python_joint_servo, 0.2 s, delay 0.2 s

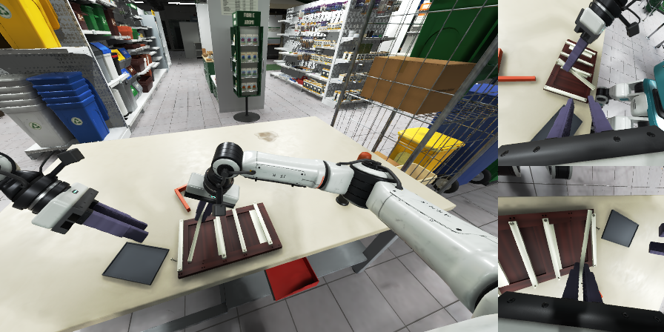R joints 71 21 -75 97 -112 75 -92, 497 34 87, 21 36 -91, 23 88 41, 9. L joints 66 57 -60 99 -67 83 -24, 439 169 157, -12 -61 -78, -86 -33 39, 34. Torso joints 309. Base. Head -16 38. Camera 153 -24 531, 76 -22 -61, -27 -96 0
right.servo_j([1.233, 0.372, -1.313, 1.687, -1.957, 1.306, -1.612])
right.gripper.move(0.009)
left.servo_j([1.150, 0.993, -1.055, 1.722, -1.176, 1.440, -0.424])
left.gripper.move(0.034)
torso.move(0.309)
base.move(0.000, 0.000, 0.000)
head.move(-0.278, 0.662)

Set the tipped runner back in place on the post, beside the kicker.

right.servo_j([1.062, 0.644, -1.215, 1.955, -2.045, 1.034, -1.528])
right.gripper.move(0.000)
left.servo_j([1.288, 0.779, -1.134, 1.646, -1.232, 1.515, 0.013])
head.move(-0.276, 0.662)
